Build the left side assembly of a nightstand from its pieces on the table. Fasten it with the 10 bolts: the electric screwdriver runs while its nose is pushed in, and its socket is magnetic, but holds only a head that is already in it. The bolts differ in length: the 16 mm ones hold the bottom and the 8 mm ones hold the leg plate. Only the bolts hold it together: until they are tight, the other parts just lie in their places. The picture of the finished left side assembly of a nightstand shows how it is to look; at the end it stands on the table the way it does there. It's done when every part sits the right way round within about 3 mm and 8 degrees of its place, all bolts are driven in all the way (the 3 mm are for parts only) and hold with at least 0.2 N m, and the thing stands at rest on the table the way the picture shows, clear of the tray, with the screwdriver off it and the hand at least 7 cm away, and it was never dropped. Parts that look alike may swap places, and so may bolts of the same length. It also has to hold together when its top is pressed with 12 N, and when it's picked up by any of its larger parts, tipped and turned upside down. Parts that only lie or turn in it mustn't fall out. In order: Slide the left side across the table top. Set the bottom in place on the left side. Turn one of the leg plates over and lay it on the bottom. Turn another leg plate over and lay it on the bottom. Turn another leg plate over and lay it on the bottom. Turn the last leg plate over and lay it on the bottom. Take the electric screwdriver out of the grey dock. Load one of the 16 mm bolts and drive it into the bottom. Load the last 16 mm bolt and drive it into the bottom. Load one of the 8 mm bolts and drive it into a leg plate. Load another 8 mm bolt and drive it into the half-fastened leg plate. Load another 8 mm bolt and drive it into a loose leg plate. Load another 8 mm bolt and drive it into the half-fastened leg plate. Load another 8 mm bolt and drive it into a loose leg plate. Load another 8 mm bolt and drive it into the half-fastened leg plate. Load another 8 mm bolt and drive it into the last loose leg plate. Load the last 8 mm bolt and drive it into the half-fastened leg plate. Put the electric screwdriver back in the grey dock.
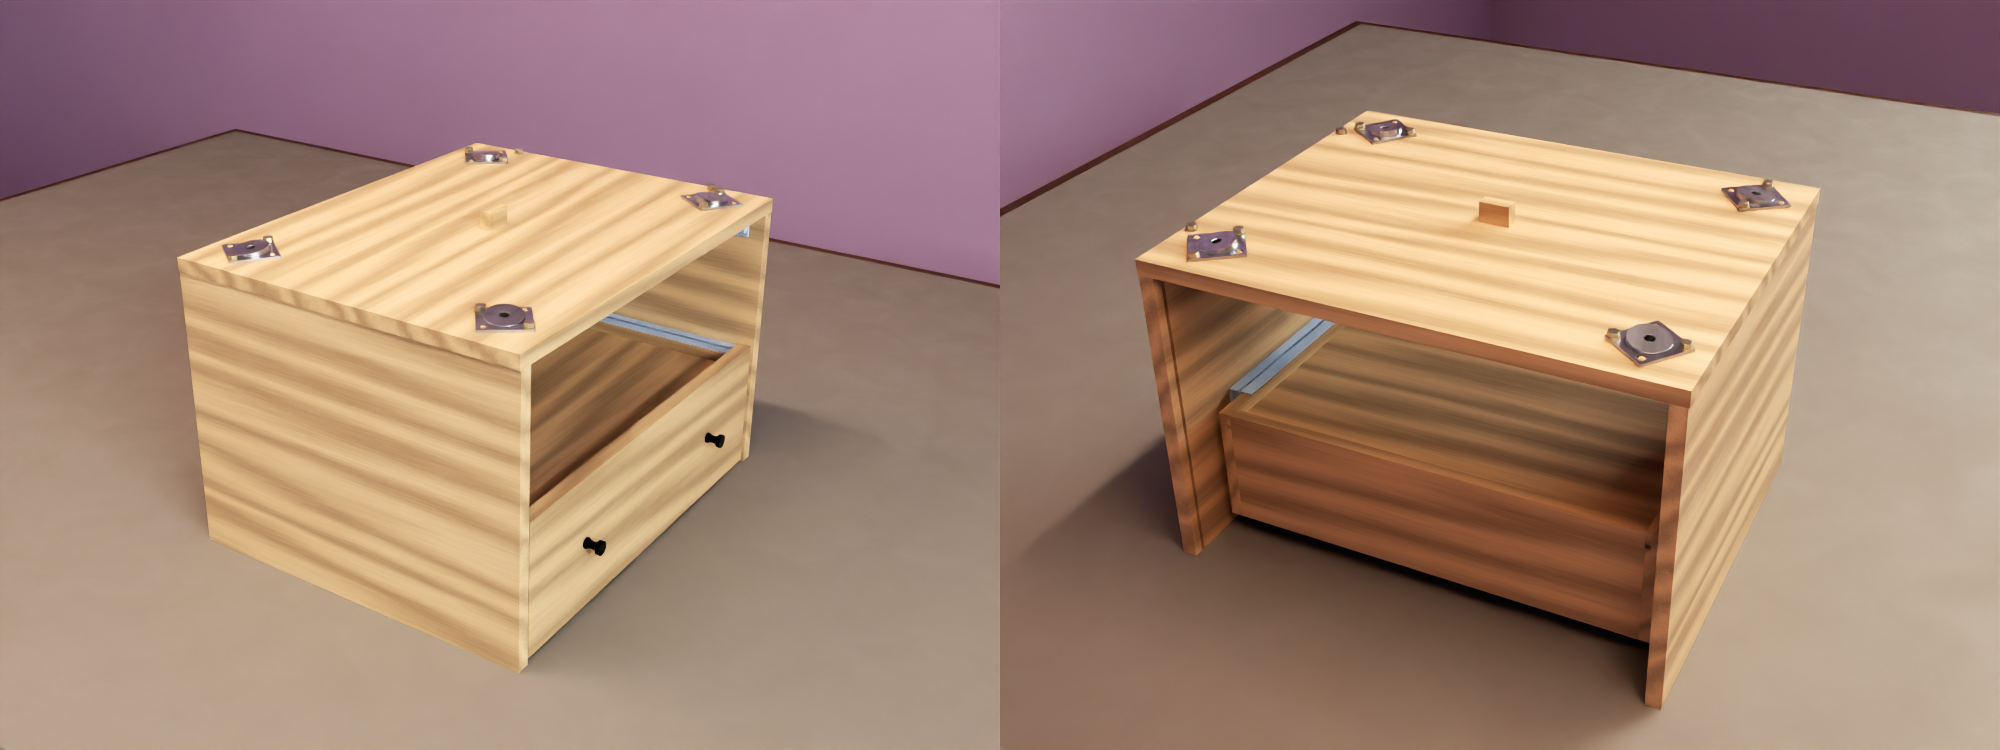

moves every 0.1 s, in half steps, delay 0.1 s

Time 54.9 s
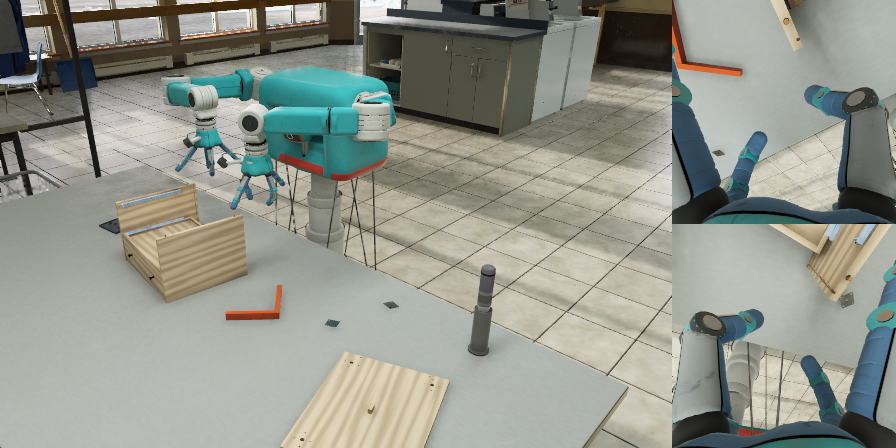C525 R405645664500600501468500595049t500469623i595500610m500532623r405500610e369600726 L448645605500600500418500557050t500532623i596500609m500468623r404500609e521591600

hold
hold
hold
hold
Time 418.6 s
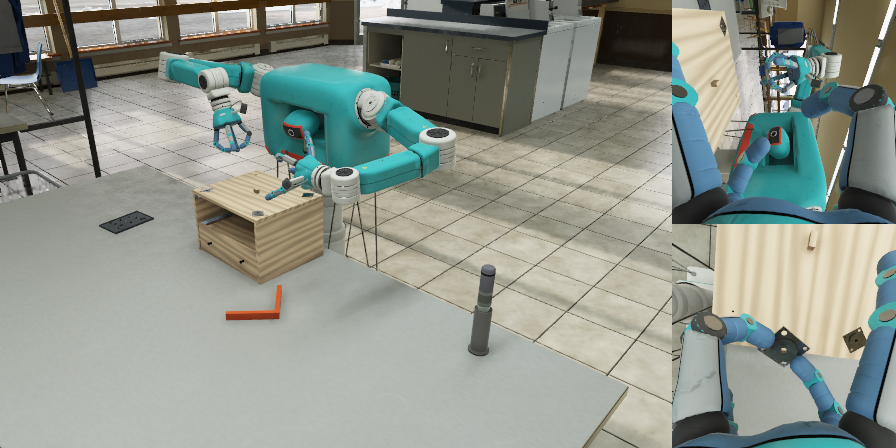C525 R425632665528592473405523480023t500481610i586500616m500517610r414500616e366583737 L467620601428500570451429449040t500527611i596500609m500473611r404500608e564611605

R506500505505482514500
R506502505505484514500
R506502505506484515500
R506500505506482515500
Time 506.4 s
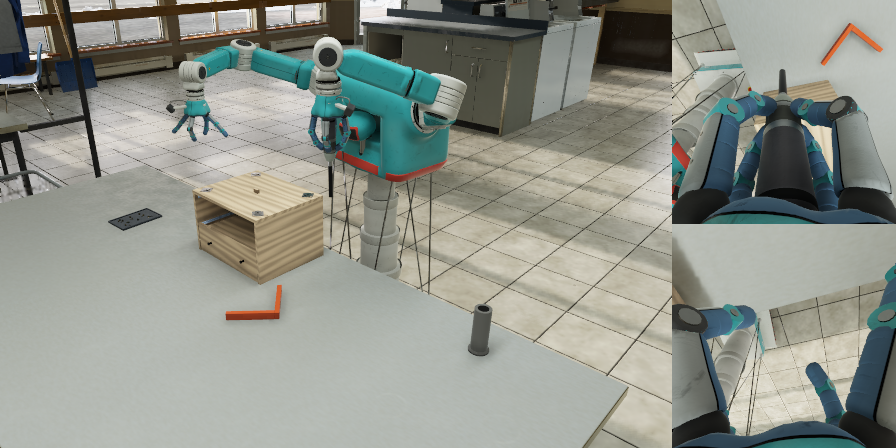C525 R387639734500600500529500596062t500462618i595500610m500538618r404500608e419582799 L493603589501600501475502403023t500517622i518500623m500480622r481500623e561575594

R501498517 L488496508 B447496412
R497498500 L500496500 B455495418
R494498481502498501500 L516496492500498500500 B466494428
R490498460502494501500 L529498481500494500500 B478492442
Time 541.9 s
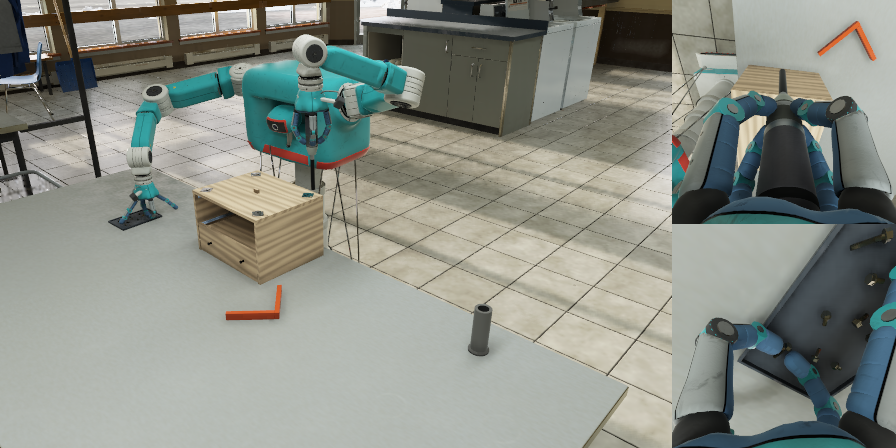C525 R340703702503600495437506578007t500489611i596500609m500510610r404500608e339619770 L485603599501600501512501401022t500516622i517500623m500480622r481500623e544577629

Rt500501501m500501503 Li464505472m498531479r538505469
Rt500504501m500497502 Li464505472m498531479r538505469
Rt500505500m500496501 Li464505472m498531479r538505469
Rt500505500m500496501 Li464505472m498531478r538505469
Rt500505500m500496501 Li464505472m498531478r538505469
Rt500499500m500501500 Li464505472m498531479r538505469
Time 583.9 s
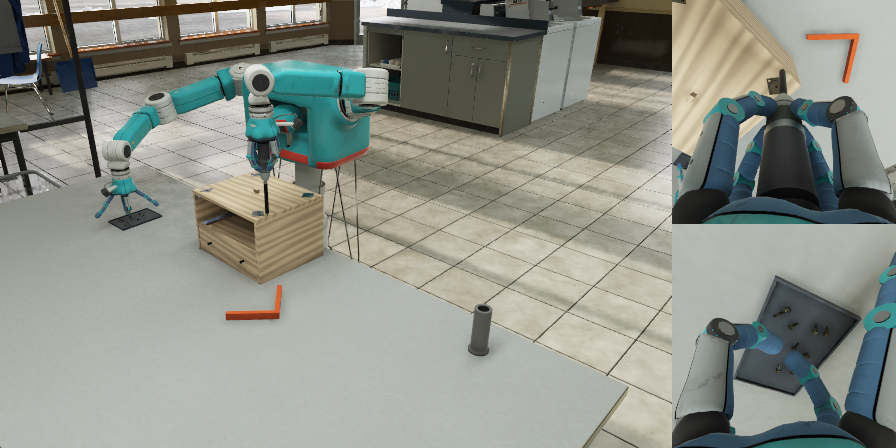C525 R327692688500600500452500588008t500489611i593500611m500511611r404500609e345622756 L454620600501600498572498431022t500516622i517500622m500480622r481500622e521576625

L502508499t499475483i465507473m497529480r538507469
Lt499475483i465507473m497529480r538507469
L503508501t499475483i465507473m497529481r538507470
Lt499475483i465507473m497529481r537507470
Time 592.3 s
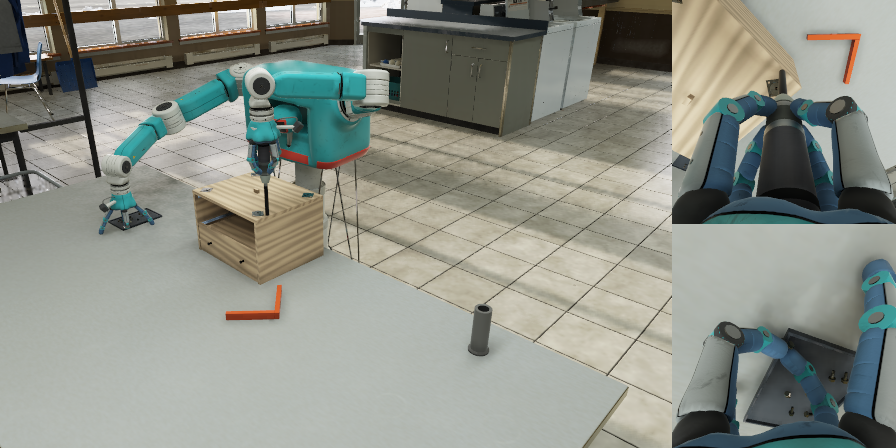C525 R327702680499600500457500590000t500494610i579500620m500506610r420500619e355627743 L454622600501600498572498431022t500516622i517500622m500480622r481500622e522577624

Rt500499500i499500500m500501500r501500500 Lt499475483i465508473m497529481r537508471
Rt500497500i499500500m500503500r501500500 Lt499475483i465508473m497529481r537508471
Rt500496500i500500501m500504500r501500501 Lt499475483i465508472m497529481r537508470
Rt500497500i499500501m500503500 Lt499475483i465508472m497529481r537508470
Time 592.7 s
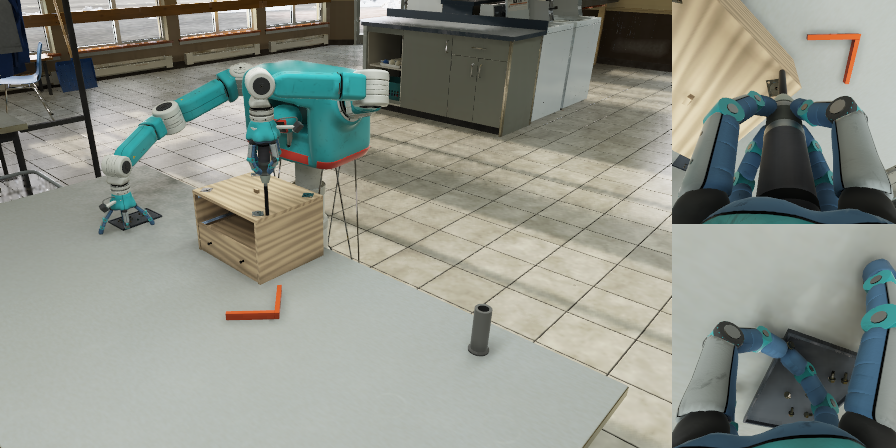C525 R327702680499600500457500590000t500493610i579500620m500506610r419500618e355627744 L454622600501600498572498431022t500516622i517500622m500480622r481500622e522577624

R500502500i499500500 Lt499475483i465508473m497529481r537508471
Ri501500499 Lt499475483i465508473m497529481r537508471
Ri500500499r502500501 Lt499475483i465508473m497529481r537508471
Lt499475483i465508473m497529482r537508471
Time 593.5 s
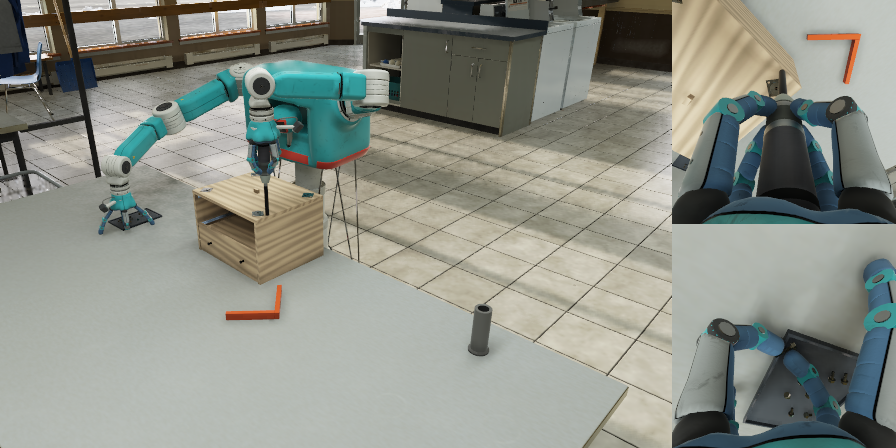C525 R327702680499600500457500590005t500490610i579500620m500509610r418500618e355628743 L454622600501600498572498431022t500516622i517500622m500480622r481500622e522577624

Rr504500502 Lt499475483i465508473m497529481r537508471
R500504500 Lt499475483i465508473m497529481r537508471
R500506500i499500501 Lt499475483i465508473m497529482r537508471
R499508498 Lt499475483i465508473m497529482r537508471
R499510498 Li465508473m497529481r537508471
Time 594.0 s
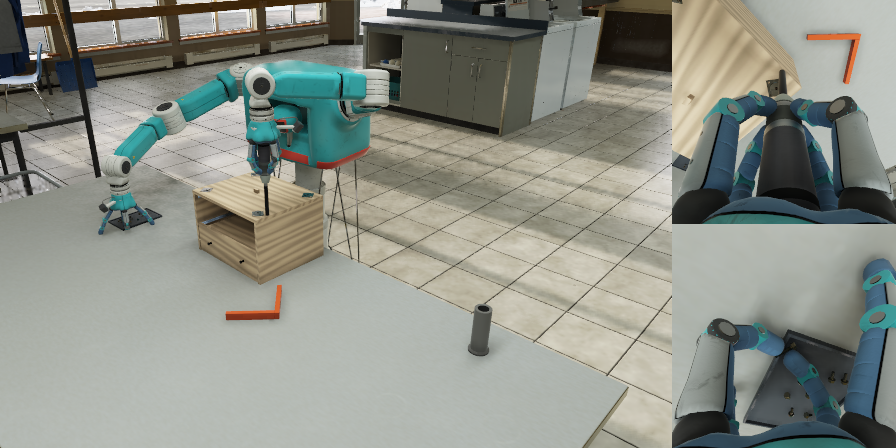C525 R327702679499600500457500590005t500490610i579500620m500509610r418500619e355628743 L454622600501600498572498431022t500516622i517500622m500480622r481500622e522577624

R499510498r505500502 Li465508472m497529481r537508471
Rr506500503 Li465508472m497529481r537508471
R500510500 L499512498i465508472m497529481r537508471
Rr507500504 Li465508472m497529481r537508471
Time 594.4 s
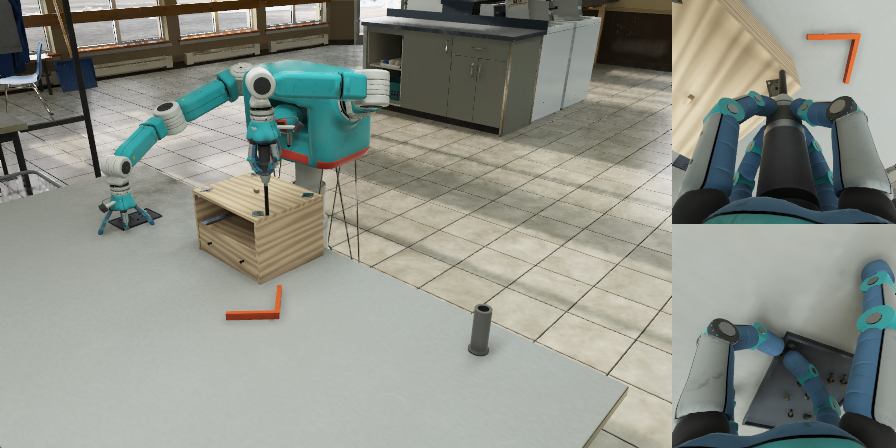C525 R327702679498600499457500590005t500490610i578500621m500509610r417500618e356628742 L454622600501600498572498431022t500516622i517500622m500480622r481500622e522577624

Rr508500504 Lt499475483i465508473m497529481r537508471
Lt499475483i465508473m497529481r537508471
Rr509500505 Lt499475483i465508473m497529481r537508471
R500512500r509500505 Lt499475483i465508473m497529481r537508471
R500514500r510500505 Lt499475483i465508473m497529481r537508471
Li465508472m497529481r537508471
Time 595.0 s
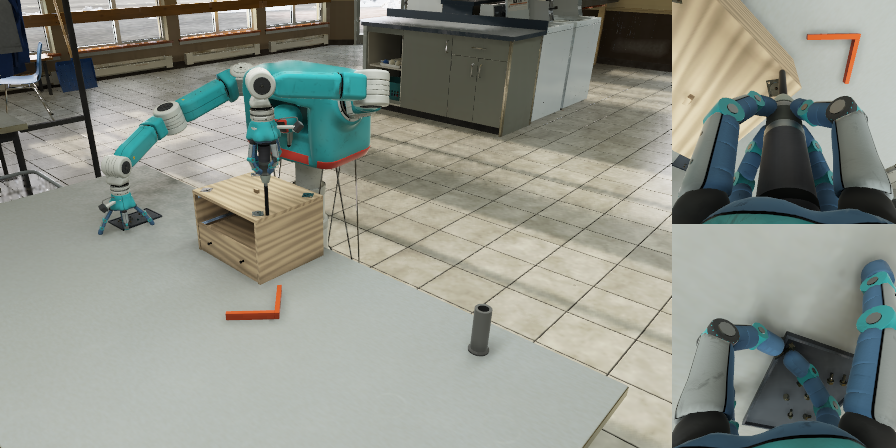C525 R327702679498600499457500590005t500490610i578500621m500509610r417500618e356628742 L454622600501600498572498431022t500516622i517500622m500480622r481500622e522577624

R500516500i501500500r511500505 Li465508472m497529481r537508471
Ri501500499r511500505 Li465508472m497529481r537508471
Ri501500499r512500505 Lt499475483i465508473m497529482r537508472
Rr512500506 Lt499475483i465508473m497529481r536508472
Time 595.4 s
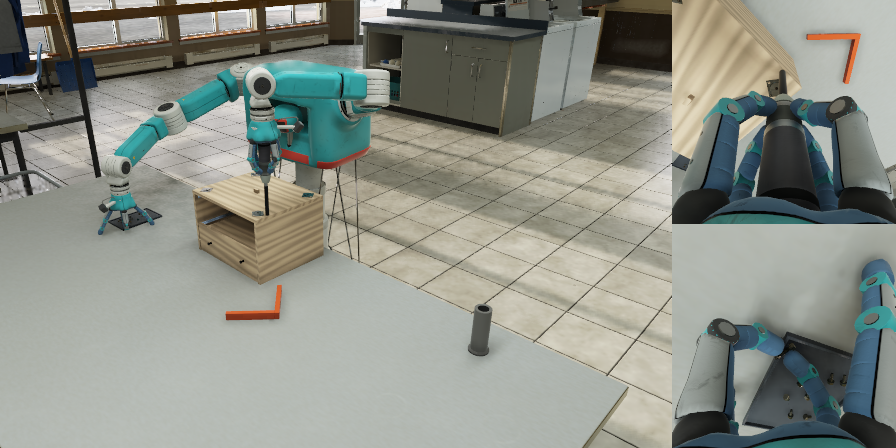C525 R327702679498600499457500590005t500490610i579500621m500509610r417500618e356628742 L454622600501600498572498431022t500516622i517500622m500480622r481500622e522577624

Rr513500506 Lt499475483i465508473m497529481r537508471
Lt499475483i465508473m497529481r537508471
Rr514500507 Li465508472m497529481r537508471
Rt500501501i513500491m500499501r495500498 Li465508472m497529481r537508471
Rt500504501i517500488m500496501r488500492 Lt499475483i465508473m497529482r537508472
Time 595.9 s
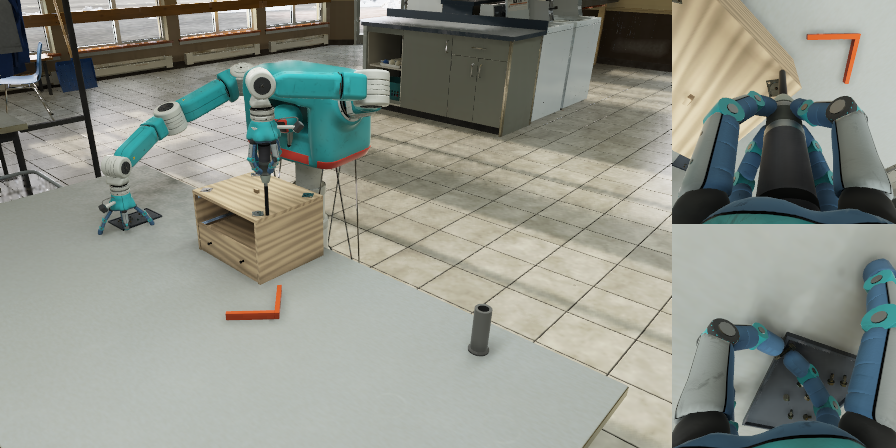C525 R327703679499600499457500590005t500490610i579500620m500509610r417500618e356628742 L454622600501600498572498431022t500516622i517500622m500480622r481500622e522577624

Rr488500491 Lt499475483i465508473m497529481r537508471
Rt500500499i508500494m500498500 Lt499475483i465508473m497529481r538507469
R502508503500500500500t500501498i502500499m500501500r496500497 Lt499475483i465508473m497529481r538508470
Ri499500501m500502501 L500510500t499475483i465508473m497529482r537508472
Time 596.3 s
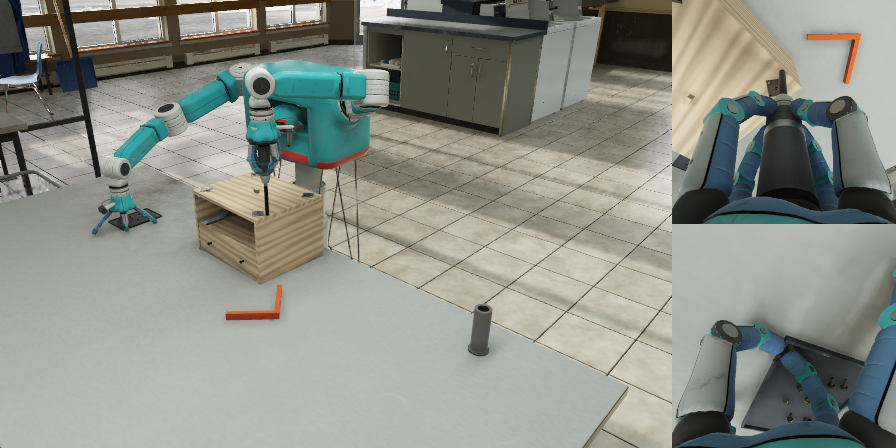C525 R327704679499600500456500590002t500491612i596500609m500506609r405500610e357628741 L454622600501600498572498431022t500516622i517500622m500480622r481500622e522577624

Rr501500501 Lt499475483i465508473m497529481r537508471
Ri498500502 Lt499475483i465508473m497529482r537508471
Lt499475483i465508473m497529482r537508471
Rr501500501 Lt499475483i465508473m497529482r537508471
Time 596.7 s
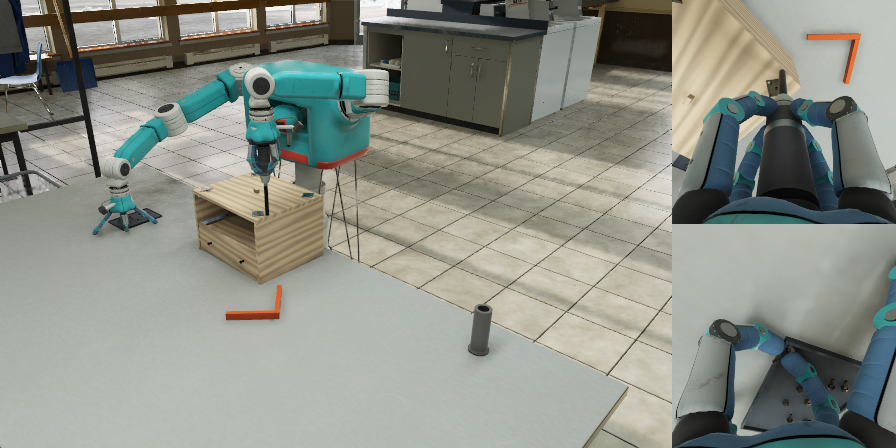C525 R327704679500600500456500590002t500491611i594500610m500507608r406500610e357628741 L454622600501600498572498431022t500516622i517500622m500480622r481500622e522577624

Lt499475483i465508473m497529482r537508471
Rt500502499i500500499m500501503 Lt499475483i465508473m497529482r537508471
Rt500505497i499500500m500498501 Lt499475483i465508473m497529482r537508471
Rt500506496i496500503m500497500r504500503 Lt499475483i465508473m497529482r537508471
Ri496500503r506500505 Lt499475483i465508473m497529482r537508471
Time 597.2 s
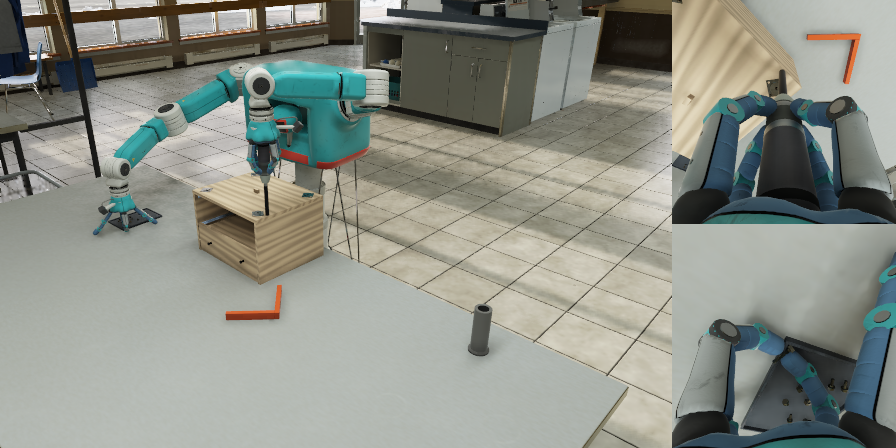C525 R327704679500600500456500590002t500491611i593500611m500507608r406500611e357628741 L454622600501600498572498431022t500516622i517500622m500480622r481500622e522577624

R501504502i495500503 Lt499475483i465508473m497529482r537508471
R501498502r505500504 Lt499475483i465508473m497529482r537508471
R501494502i495500503r507500505 Lt499475483i465508473m497529482r537508471
R501484502 Lt499475483i465508473m497529482r537508471
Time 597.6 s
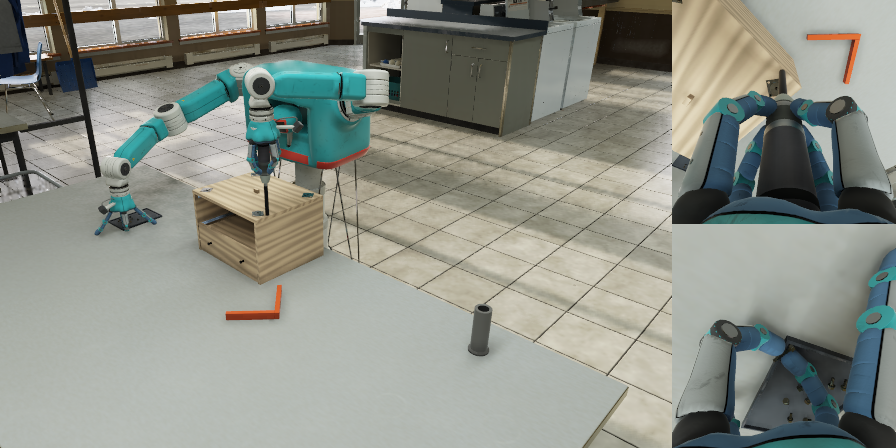C525 R327704679499600500456500590002t500492611i589500615m500507610r409500613e357628742 L454622600501600498572498431022t500516622i517500622m500480622r481500622e522577624

R499474503i497500502m500495498 Lt499475483i465508473m497529481r537508470
R499470503t500505496m500495497r504500503 Lt499475483i465508473m497529481r537508470
R500474500t500503498m500495497r504500503 Lt499475483i465508473m497529482r537508471
R500484500r503500502 Lt499475483i465508473m497529482r537508471
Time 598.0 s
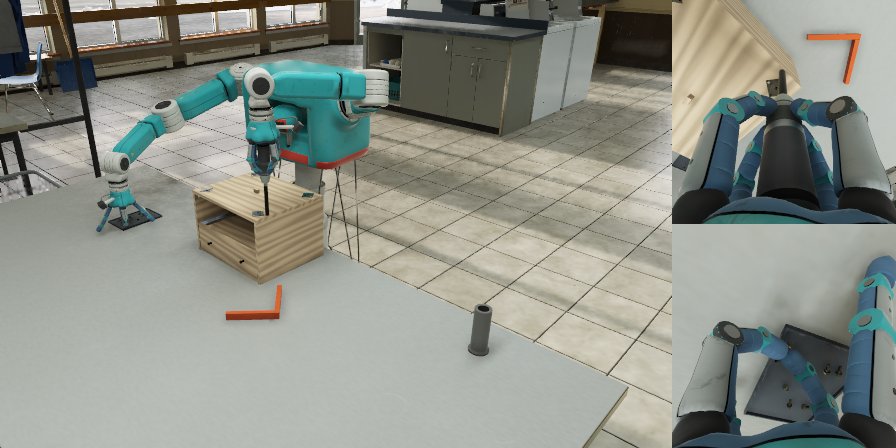C525 R327699679500600500456500590000t500494609i582500620m500506610r415500617e354626744 L454622600501600498572498431022t500516622i517500622m500480622r481500622e522577624

Rm500495497r500500499 Lt499475483i465508473m497529482r537508471
Rt500503499 Li465508472m497529481r537508470
Lt499475483i465508473m497529482r537508471
Rm500494497 Lt499475483i465508473m497529482r537508471
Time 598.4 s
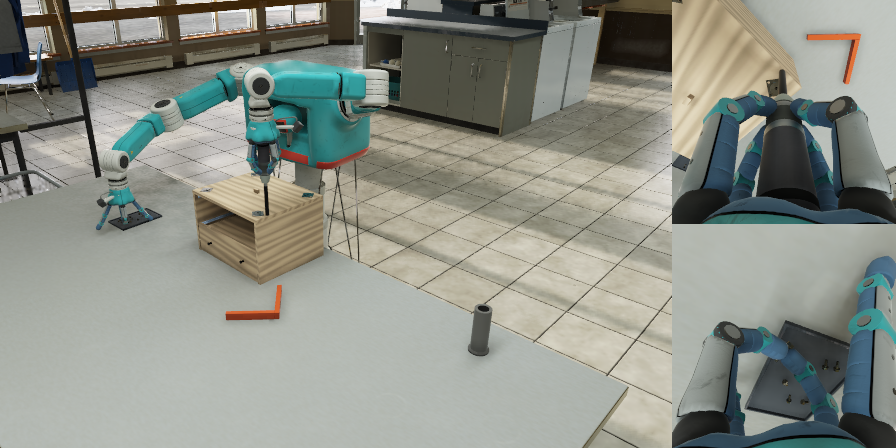C525 R327698679500600500456500590000t500494609i581500620m500506610r419500620e353625744 L454622600501600498572498431022t500516622i517500622m500480622r481500622e522577624

Rm500494496 Lt499475483i465508473m497529482r537508471
Lt499475483i465508473m497529482r537508471
Rm500496497 Lt499475483i465508473m497529482r537508471
Rt500503499i505500497r494500496 Lt499475483i465508473m497529482r537508471
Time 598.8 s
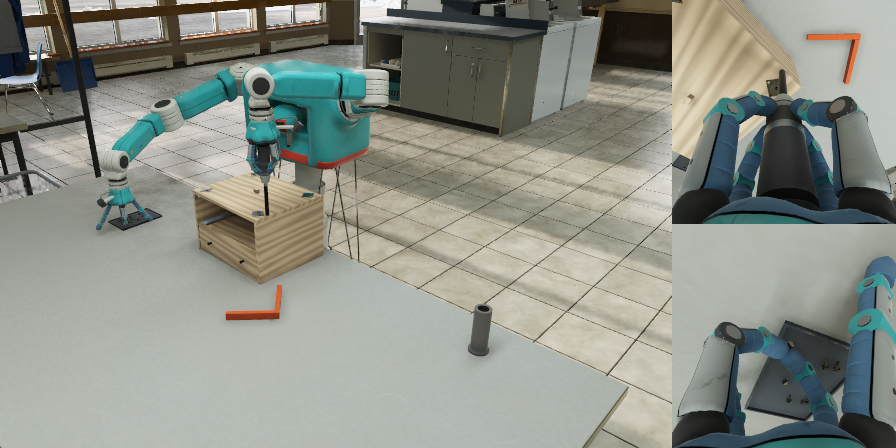C525 R327698679500600500456500590000t500495610i581500620m500505610r419500620e353625744 L454622600501600498572498431022t500516622i517500622m500480622r481500622e522577624

Ri506500496 Lt499475483i465508473m497529482r537508471
Rr493500496 Lt499475483i465508473m497529482r537508471
Ri504500497 Lt499475483i465508473m497528482r537508471
Rt500502498 Lt499475483i465508473m497528482r537508471
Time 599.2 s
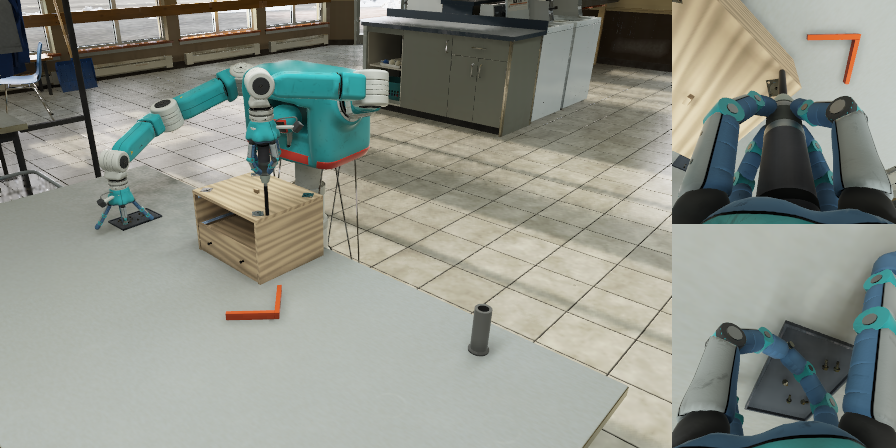C525 R327698679500600500456500590000t500495611i585500618m500505611r415500618e353625744 L454622600501600498572498431022t500516622i517500622m500480622r481500622e522577624

Rm500495496 Lt499475483i465508473m497528482r537508471
Lt499475483i465508473m497529482r537508471
Rr501500500 Lt499475483i465508473m497529482r537508471
Lt499475483i465508473m497528482r537508471
Rr502500501 Lt499475483i465508473m497528482r537508471
Rt500502499r504500502 Lt499475483i465508473m497528482r537508471
Rm500494496 Lt499475483i465508473m497528482r537508471
Lt499475483i465508473m497528482r537508471
Lt499475483i465508473m497528482r537508471
Lt499475483i465508473m497528482r537508471
Lt499475483i465508473m497528482r537508471
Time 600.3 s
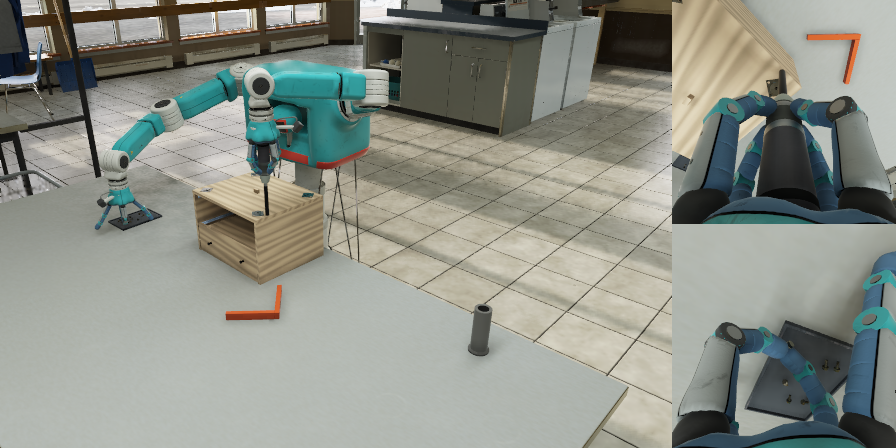C525 R327698679500600500456500590000t500495611i585500617m500505611r418500618e353625744 L454622600501600498572498431022t500516622i517500622m500480622r481500622e522577624

Lt499475483i465508473m497528482r537508471
Lt499475483i465508473m497528482r537508471
Lt499475483i465508473m497528482r537508471
Lt499475483i465508473m497528482r537508471
Lt499475483i465508473m497528482r537508471
Lt499475483i465508473m497528482r537508471
Lt499475483i465508473m497528482r537508471
Lt499475483i465508473m497528482r537508471
Lt499475483i465508473m497528482r537508471
Rm500494495 Lt499475483i465508473m497528482r537508471
Lt499475483i465508473m497528482r537508471
Lt499475483i465508473m497528482r537508471
Rt500502499 Lt499475483i465508473m497528482r537508471
Lt499475483i465508473m497528482r537508471
Li465508473m497528482r537508471
Li465508473m497528482r537508471
Ri503500498 Li465508473m497528482r537508471
Li465508473m497528482r537508471
Li465508473m497528482r537508471
Li465508473m497528482r537508471
Li465508473m497528482r537508471
R500492500500508500500 Li465508473m497528482r537508471
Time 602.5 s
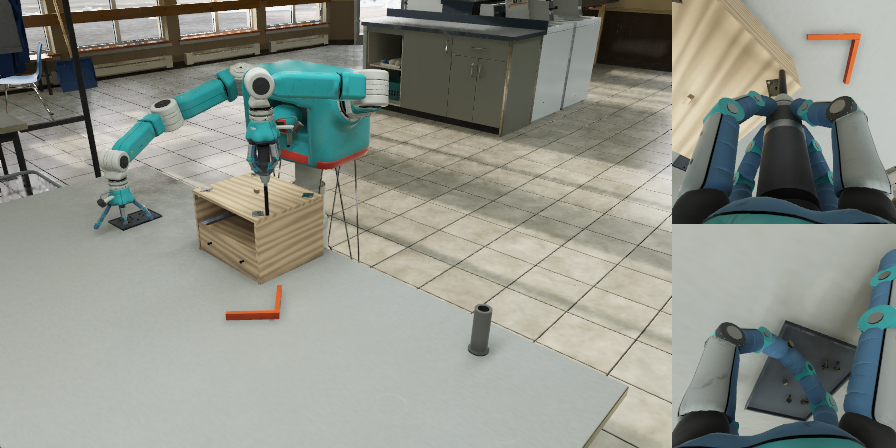C525 R327698679500600500456500590000t500495611i588500616m500505611r418500618e353625744 L454622600501600498572498431022t500516622i517500622m500480622r481500622e522577624

R501486502500520500500 L502506499i465508473m497528482r537508471
R501476504500538500500 L502502499i465508473m497528482r537508471
R498468508500558500500 L502494499t499474482i465508473m497528482r537508471
R499462510500574500500m500493494 L501484502i465508472m497528481r537508470
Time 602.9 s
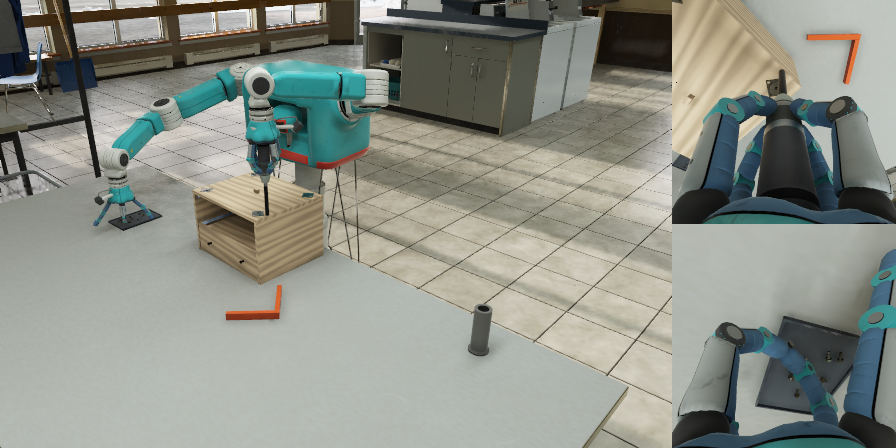C525 R327696680500600500466500594000t500495611i588500615m500505611r418500618e352624745 L454622600501600498572498431022t500516622i517500622m500480622r481500622e521577624

R503460512500586500500 L499476503t499474482i465508473m497529482r537508471
R506462513500592500500 L495460510499506503500t499474482i465508473m497529481r537508471
R510466515500594500500t500501500 L490448521499512503500t499474482i465508473m497529481r537508471
R513468516500596500500 L479450533501520502500t499474482i465508473m497529481r537508471
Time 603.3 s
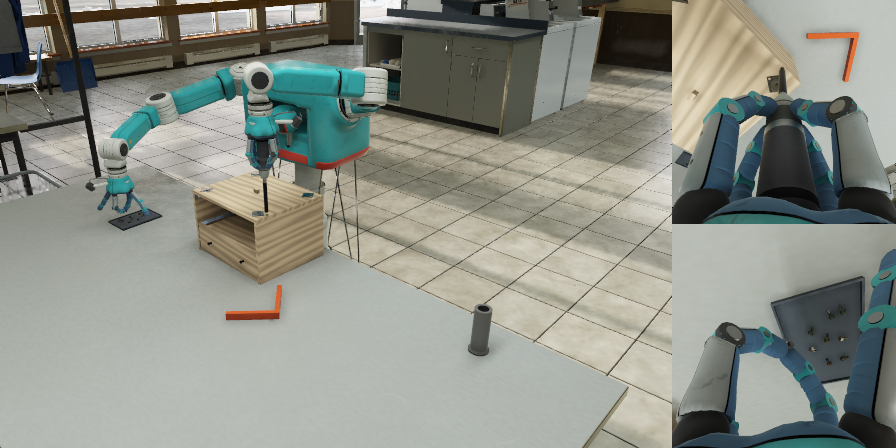C525 R327688682500600500532500595000t500495611i588500615m500505611r418500618e348620750 L454617600501600499571499430022t500516622i517500622m500480622r481500622e521575625

R514472515500596500500 L466454544501524502500t499474482i465508473m497529481r537508471
R517474515499596498500e489500524 L458464553501528502500t499474482i465508473m497529481r537508471
R523474516499594498500 L456474560501530502500t499474482i465508473m497529481r537508471
R523476516502594499500 L453482564502530503500t499474482i465508473m497529481r537508471
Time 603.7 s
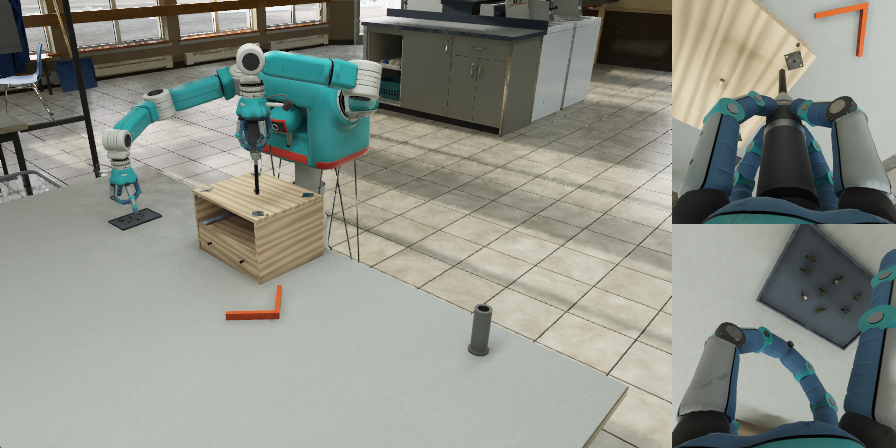C525 R330682685500600500586500551000t500495611i588500615m500505611r418500618e345619756 L447608609500600499558500418022t500516622i517500622m500480622r481500622e516571626

R524480515502594499500 L451490563502530503500t499474482i465508473m497529481r537508471
R526480514500594500500 L450494562502530503500t499474482i465508473m497529481r537508471
R529480515500596500500 L452498565502528503500t499474482i465508473m497529481r537508471
R531480515500596500500 L452500565501528504500t499474482i465508473m497529481r537508471
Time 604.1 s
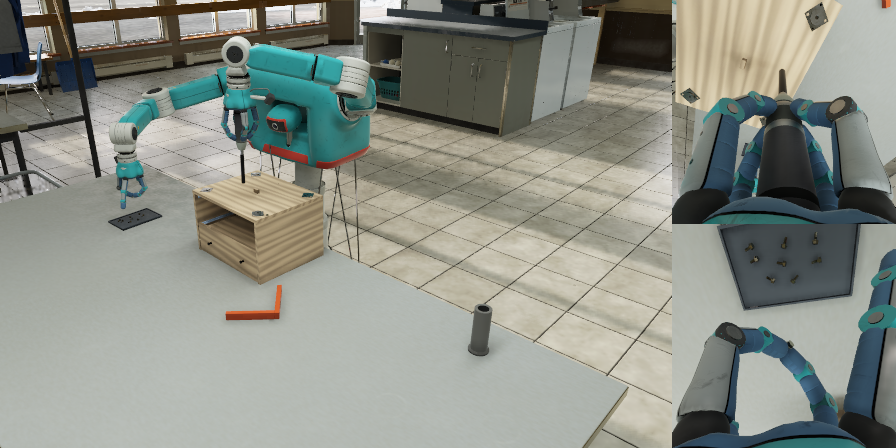C525 R335678688500600500599500483000t500495611i588500615m500505611r418500618e343618760 L436607622498600501538502407022t500516622i517500622m500480622r481500622e507570627

R533482514500594500500 L450500566501530504500t499474482i465508473m497529481r537508471
R536484515501588497500 L450502566501530504500t499474482i465508473m497529481r537508471
R538486514502578492500 L451504563501528504500t499474482i465508473m497529481r537508471
R539486513502562484500 L452506562501528504500t499474482i465508473m497529481r537508471
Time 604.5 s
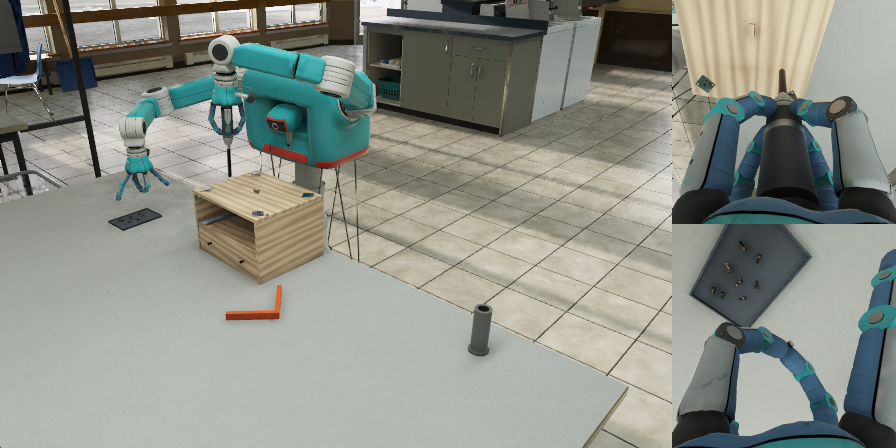C525 R342675691500600500565500424000t500495611i588500615m500505611r418500618e341618763 L425608636495600503516503401022t500516622i517500622m500480622r481500622e498570630

R539488513503546479500 L451508563501530504500t499474482i465508473m497529481r537508471
R535488510503530472500 L452510565501530504500t499474482i465508473m497529481r537508471
R533490507503520467500 L452512565501530504500t499474482i465508473m497529481r537508471
R530494506503516465500 L452514562501528504500t499474482i465508473m497529481r537508471
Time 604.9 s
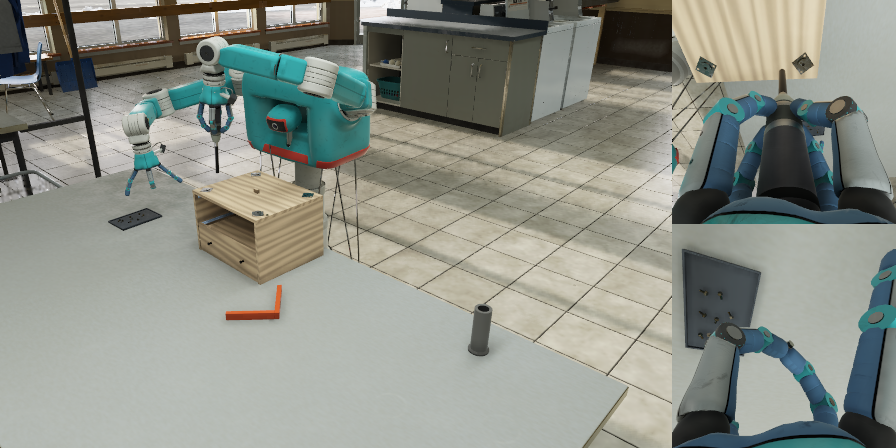C525 R351672693515599500532495406000t500495611i588500615m500505611r418500618e341620766 L413610650493600504494504400022t500516622i517500622m500480622r481500622e487571633

R527494504505514463500 L453518559502528506500t499474482i465508473m497529481r537508471
R524494504503514465500 L454520561500530507500t499474482i465508473m497529481r537508471
R525496502501516466500 L456522560499530506500i465508473m497529481r537508471
R525496502499516465500 L456526560499528506500t499475482i465508472m497529481r537508470
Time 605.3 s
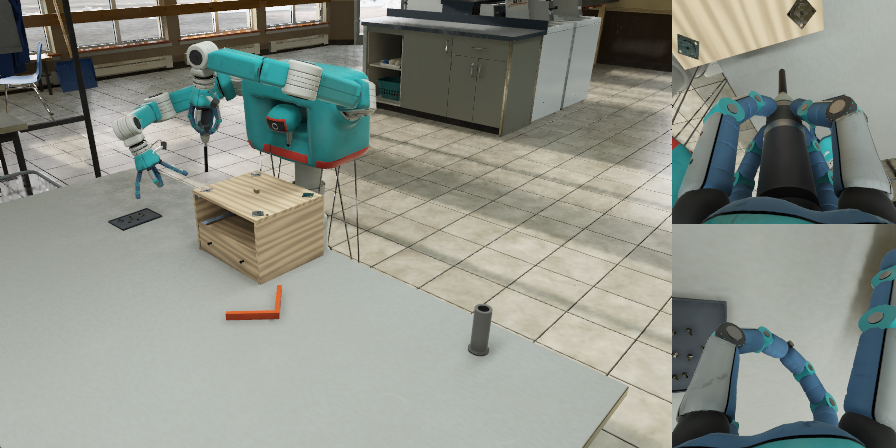C525 R357671694541591499519490402000t500495611i588500615m500505611r418500618e342624767 L403615663491599507472504404022t500516622i517500622m500480622r481500622e476574638

R524498504497516466500 L458532556499526506500t499475482i465508472m497529481r537508470
R524498504497516466500 L465538549499522503500t499474482i465508473m497529481r537508471
R525498502495516467500 L473538539499516503500t499474482i465508473m497529481r537508471
R526498500493518467500 L483530528499510503500i465508473m497529481r537508471
